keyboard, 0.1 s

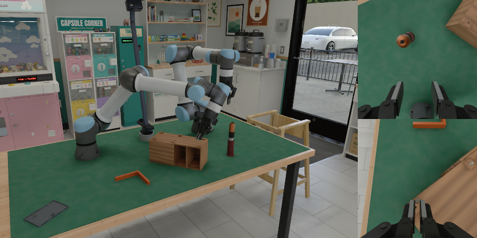R 113 559 1388, -44 87 -22, -52 -5 85, 6. L 272 427 1609, 0 100 0, -98 0 -19, 40. Camera 758, 0 32 95, 100 0 0

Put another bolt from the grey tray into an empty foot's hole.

R> d3 f4 w2 x2
